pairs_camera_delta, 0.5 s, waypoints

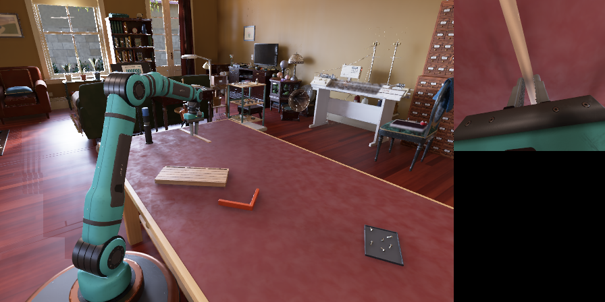R -193 -105 1560, -4 93 37, -76 21 -62, 20. Base. Camera 578, 0 -92 -38

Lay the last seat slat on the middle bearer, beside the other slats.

position x=+27 y=+78 z=-186 rotation rx=-2.7 ry=-23.6 rz=-8.2 grip=-3 | base forward=+0 left=+0 turn_left=+0.0
